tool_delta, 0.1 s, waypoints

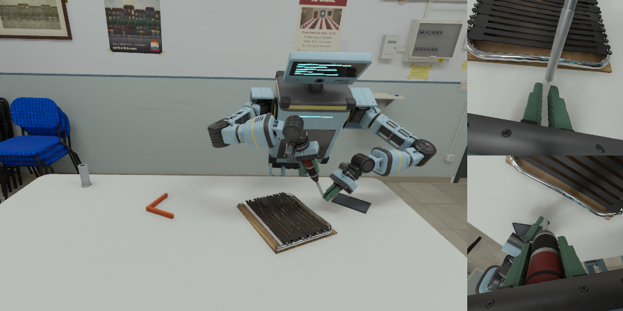R 318 453 961, 47 87 15, -81 36 46, 37. L 410 595 994, -69 70 -19, -27 0 96, 10. Base. Camera 654, 1 38 92, 100 -2 0

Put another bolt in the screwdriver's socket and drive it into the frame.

R505499493500500500490 L495500496501500499501 B500500500
